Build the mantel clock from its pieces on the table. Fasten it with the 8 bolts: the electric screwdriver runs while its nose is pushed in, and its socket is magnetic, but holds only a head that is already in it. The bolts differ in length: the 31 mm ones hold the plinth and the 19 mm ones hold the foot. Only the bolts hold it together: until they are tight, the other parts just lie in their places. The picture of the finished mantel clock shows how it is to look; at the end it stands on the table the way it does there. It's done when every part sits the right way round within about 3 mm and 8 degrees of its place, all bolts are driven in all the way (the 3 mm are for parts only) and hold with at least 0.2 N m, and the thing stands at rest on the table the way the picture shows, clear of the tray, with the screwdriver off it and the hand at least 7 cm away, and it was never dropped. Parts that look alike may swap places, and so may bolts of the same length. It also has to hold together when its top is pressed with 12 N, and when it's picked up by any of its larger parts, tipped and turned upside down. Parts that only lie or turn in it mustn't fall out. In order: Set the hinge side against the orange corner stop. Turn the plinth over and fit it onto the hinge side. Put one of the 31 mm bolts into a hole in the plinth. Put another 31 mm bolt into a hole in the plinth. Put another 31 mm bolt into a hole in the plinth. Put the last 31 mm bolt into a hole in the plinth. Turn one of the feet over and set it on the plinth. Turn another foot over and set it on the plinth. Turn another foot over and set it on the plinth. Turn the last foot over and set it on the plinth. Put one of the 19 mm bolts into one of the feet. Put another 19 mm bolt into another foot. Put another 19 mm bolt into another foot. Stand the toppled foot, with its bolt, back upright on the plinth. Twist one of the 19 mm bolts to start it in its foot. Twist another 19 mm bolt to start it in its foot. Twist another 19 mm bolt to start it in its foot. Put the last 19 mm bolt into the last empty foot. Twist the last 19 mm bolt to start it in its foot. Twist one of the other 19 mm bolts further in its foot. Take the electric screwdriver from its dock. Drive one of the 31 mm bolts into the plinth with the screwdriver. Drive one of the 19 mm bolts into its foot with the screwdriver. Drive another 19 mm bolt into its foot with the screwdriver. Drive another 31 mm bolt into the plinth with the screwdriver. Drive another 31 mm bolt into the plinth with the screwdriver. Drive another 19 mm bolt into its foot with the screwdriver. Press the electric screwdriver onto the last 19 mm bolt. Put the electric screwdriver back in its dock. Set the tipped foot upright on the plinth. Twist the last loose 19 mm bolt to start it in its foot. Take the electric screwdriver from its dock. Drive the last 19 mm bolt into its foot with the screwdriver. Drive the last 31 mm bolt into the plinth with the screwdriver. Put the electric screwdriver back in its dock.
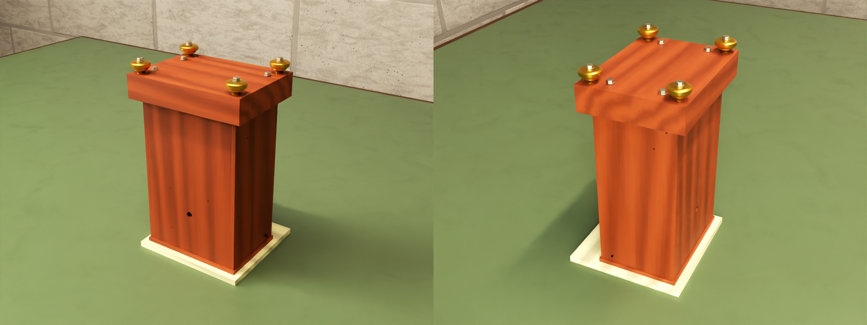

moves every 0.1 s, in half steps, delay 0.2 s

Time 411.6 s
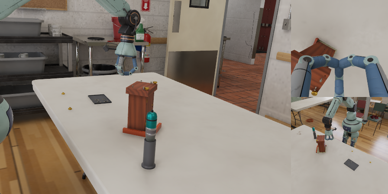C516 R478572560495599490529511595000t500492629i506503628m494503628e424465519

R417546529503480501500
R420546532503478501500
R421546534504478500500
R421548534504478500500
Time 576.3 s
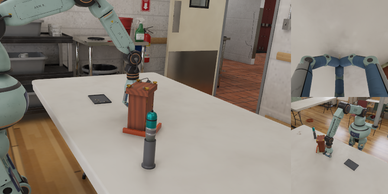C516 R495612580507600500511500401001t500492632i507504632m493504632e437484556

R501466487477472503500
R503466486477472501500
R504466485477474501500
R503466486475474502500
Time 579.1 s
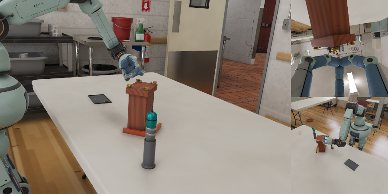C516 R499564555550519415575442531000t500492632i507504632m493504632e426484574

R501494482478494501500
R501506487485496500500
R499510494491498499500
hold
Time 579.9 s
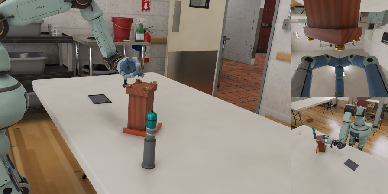C516 R499562550555502416573450547000t500492632i507504632m493504632e428488573

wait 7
Ri493497495
Rt500505497
hold
Rt500504498i494497496
Rt500503498i495497497m504498497
R501502497t500502498i496498497m503498498
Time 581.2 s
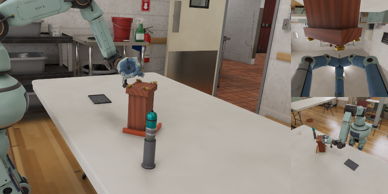C516 R499562550555502416573450547000t500492632i507504632m493504632e428488573

Ri497498497
Rt500502499i497499498
Rt500502499m502499499
Ri498499498
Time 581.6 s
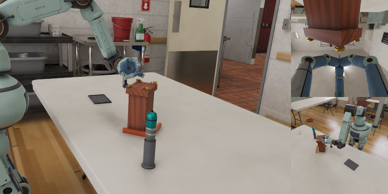C516 R499562549555502416573450547001t500492632i507504632m493504632e428488573

hold
Rt500501499
hold
hold
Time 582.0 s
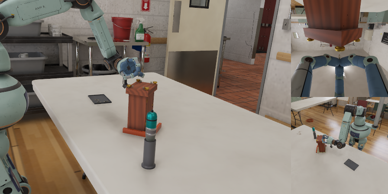C516 R499562549555502416573450547001t500492632i507504632m493504632e428488573

Ri498499499
Rm501499499
hold
hold
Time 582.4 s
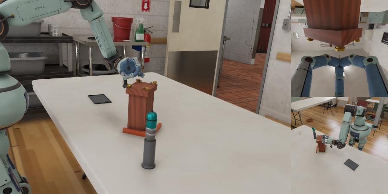C516 R499562549555502416573450547001t500492632i507504632m493504632e428488573

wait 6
R500502500
R502508499499500498500
R502510499
R500508500
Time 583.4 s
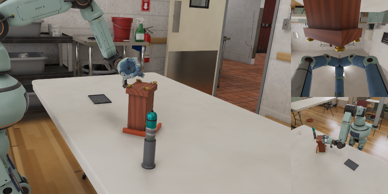C516 R499563549555502416573450547001t500492632i507504632m493504632e429489573

R500506500
hold
R500504500
hold
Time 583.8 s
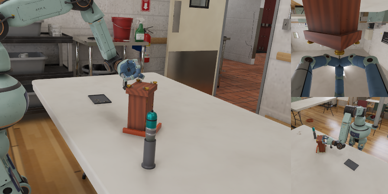C516 R500564549555501416573450547001t500492632i507504632m493504632e429490574

R500502500
hold
R500502500
hold
hold
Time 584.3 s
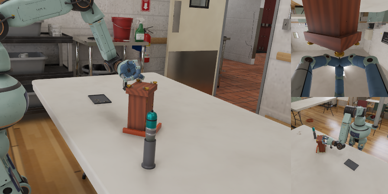C516 R500565549555501416573450547001t500492632i507504632m493504632e429490574

hold
R500502500
hold
hold
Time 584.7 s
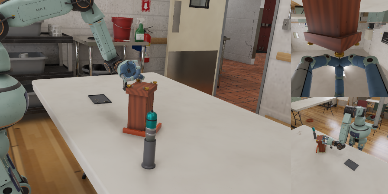C516 R500565549555501416573450547001t500492632i507504632m493504632e429491574

hold
R500502500
hold
R500502500
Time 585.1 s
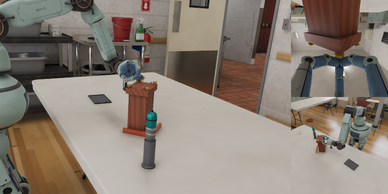C516 R500565549555501416573450547001t500492632i507504632m493504632e429491574

R500502500
Ri499500500m501500500
Rt500499500i499500500m501500500
Rt500498500i502501500m498501500
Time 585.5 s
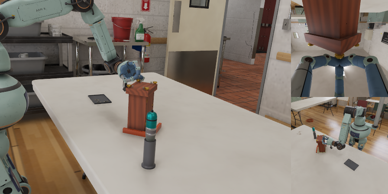C516 R500566549555501416573450547001t500492632i507504632m493504632e429491574

Rt500497500i503501500m497501500
hold
Rt500498500i502501500m498501500
R500502500t500496500i504503500m496503500
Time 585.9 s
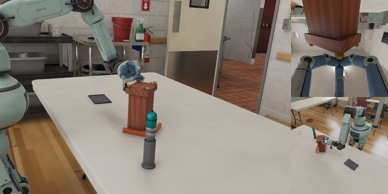C516 R500566549555501416573450547005t500489632i509505633m491505632e429491574

Rt500496500
Ri503502500
hold
R500498500
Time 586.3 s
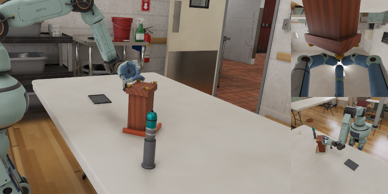C516 R500566549555501416573450547013t500485632i513507632m488507632e429491574

R500496500
R500496500
R498496501
R497494503
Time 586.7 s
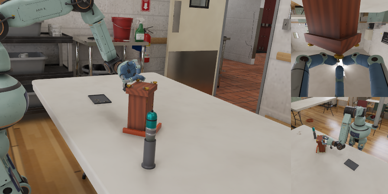C516 R500566549555501416573450547015t500485632i513508633m487508632e429491574

R497492503
R496492506
R496492506
R496492506
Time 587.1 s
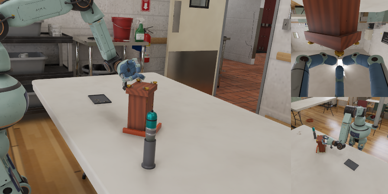C516 R499564550555501416573450547015t500485632i513508633m487508632e429489574

R496492506
R496492506
hold
hold
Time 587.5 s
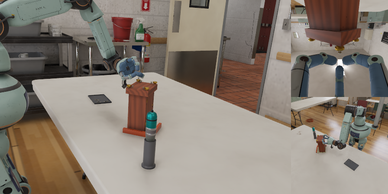C516 R498563551555501416573450547015t500485632i513508633m487508632e427488575

R500500500
hold
hold
hold
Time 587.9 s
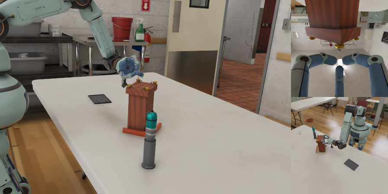C516 R498562552555501416573450547015t500485632i513508633m487508632e427488575

hold
hold
hold
hold
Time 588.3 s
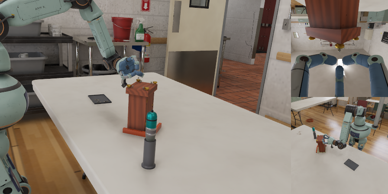C516 R498562552555501416573450547015t500485632i513508633m487508632e427488575

hold
hold
hold
hold
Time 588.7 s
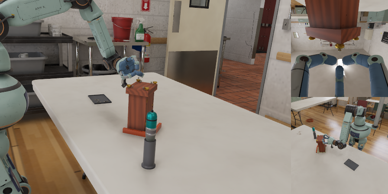C516 R498562552555501416573450547015t500485632i513508633m487508632e427488575

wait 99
R499500503
R489494516503500501500
R480490530507502501500
R473502538517504499500
R469518539528506499500
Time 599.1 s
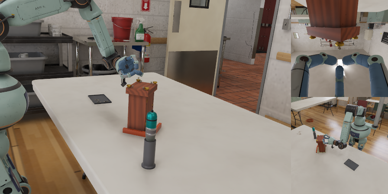C516 R496561555554504416573449545015t500485632i513508633m487508632e425486576

R469524539534508498500
R468524538536510498500
R468524538536510498500
R469524535534510498500
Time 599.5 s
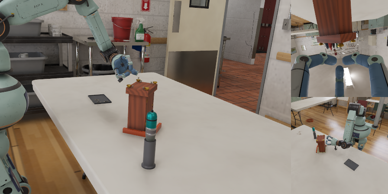C516 R489566564550522416574439528015t500485632i513508633m487508632e421483579

R468526536535512500500
R469526533535514500500
R471524534534516498500
R471524534534516498500
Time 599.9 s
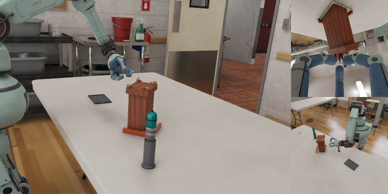C516 R482573572544543421574433505015t500485632i513508633m487508632e417479581

R471524534532516499500
R471524534532518499500
R471526534533520501500
R471526534533520501500
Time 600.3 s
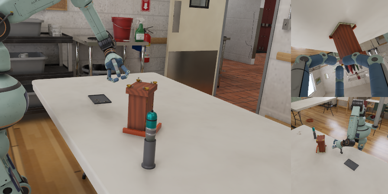C516 R475579580535561429572434478015t500485632i513508633m487508632e415476581

R471524534530522500500
R471524534529524501500
R471526534529524501500
R471528534529524501500
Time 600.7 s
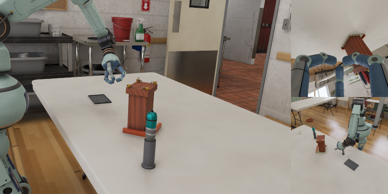C516 R468585588524576440566442452015t500485632i513508633m487508632e414474580

R469528535529524501500
R470526537528526503500
R470526537526526504500
R471528534525526502500
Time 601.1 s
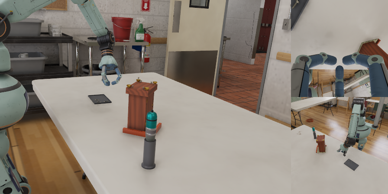C516 R461591596513588454555454430015t500485632i513508633m487508632e413473580

R469528535525528502500
R469526535523530503500
R469528535521530504500
R470530537521530504500
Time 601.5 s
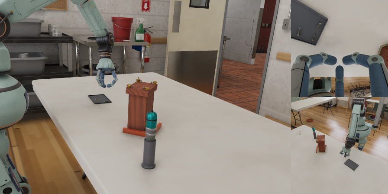C516 R454597605504595468538469413015t500485632i513508633m487508632e413474580

R469528535521530504500
R469526533520532502500
R471526534519532503500
R471526534515530504500
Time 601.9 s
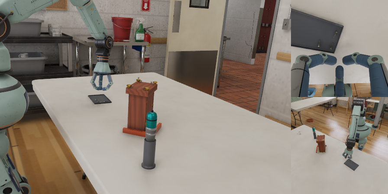C516 R447604613496598483516484403015t500485632i513508633m487508632e414475581

R474528531512526503500
R479530522512522502500
R487534514508514503500
R496534506
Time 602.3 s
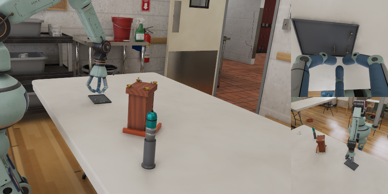C516 R441610620492599494496493400015t500485632i513508633m487508632e414478583

R501522502
R500506500502500499500
hold
hold
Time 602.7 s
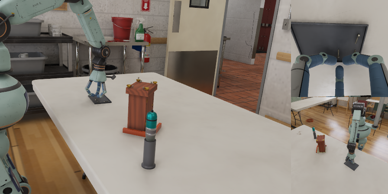C516 R441615621491599495494495400015t500485632i513508633m487508632e415482585

hold
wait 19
R500504500500502500500
R499514503500506500500
R497524503500508500500
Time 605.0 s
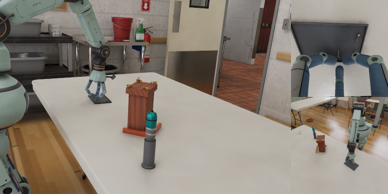C516 R441615621491600496494495400015t500485632i513508633m487508632e415482585

R497524503
R499518503
R503510501
R505504502
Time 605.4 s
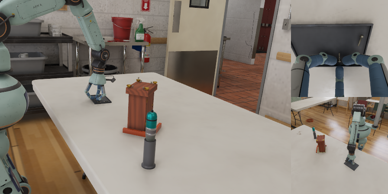C516 R440620622491599496490495401015t500485632i513508633m487508632e415486586

R505500502
R505500502
hold
hold
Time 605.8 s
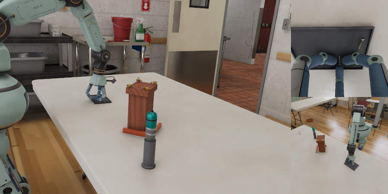C516 R441620622491600496490495401015t500485632i513508633m487508632e416486586

R500502500
R497502499
R497502499
hold
R500504500
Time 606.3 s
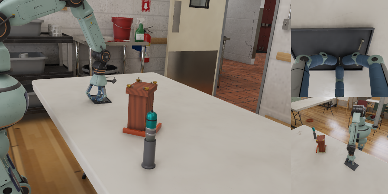C516 R441620622491600496490495401015t500485632i513508632m487508632e416486586

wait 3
Rt500499501i501500501
hold
hold
Rt500504501i497498501m504498501
R500502500
Rt500504500i496498500m504498500
Rt500504500i496497500m505497499
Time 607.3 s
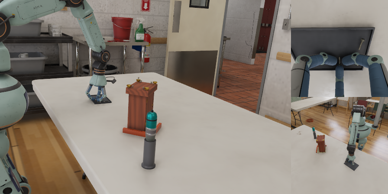C516 R441621622491600496490495401010t500488632i511507632m489507633e416487586

R500500500t500504500i496498500m505497499
R500500500t500504501i496498501m504497500
R500502500t500500499i499500499m501499499
Rt500501498i497498497m503498497
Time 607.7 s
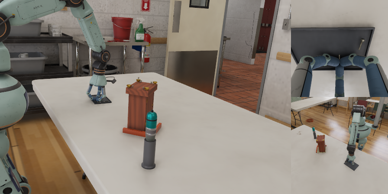C516 R441620622491600496490495401002t500492633i508505633m493505633e416487586

Rt500502497i496498496m505497495
Ri497498497m504498496
Rt500502499m504498497
Ri496498498
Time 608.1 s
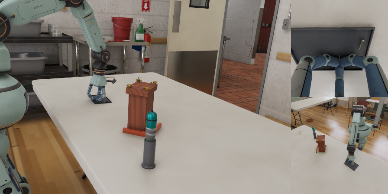C516 R441621622491600496490495401001t500491631i507504631m493504632e416487586

Rt500503498i495497497m505497497
Rm506497496
Rt500504498i495497496
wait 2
R500496500499496498500
R503488501503486497500
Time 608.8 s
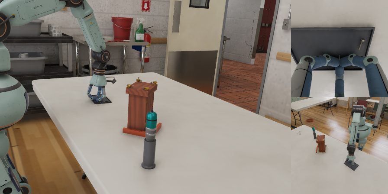C516 R441621622491600496490495401001t500492632i507504632m493504632e416487586

R503490503505478496500
R505496502505470496500
R505500502507466495500
R505498502506466493500
